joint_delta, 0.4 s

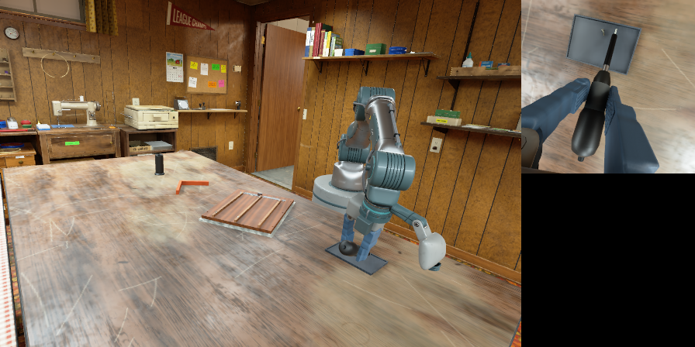R joints -37 54 60 -3 82 39, 558 373 830, -19 -22 -96, 0 98 -22, 30. Torso joints 54. Base. Camera 1193 682 1213, -64 -71 -28, -75 66 7

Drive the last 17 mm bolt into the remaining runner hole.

R502499499498502499491
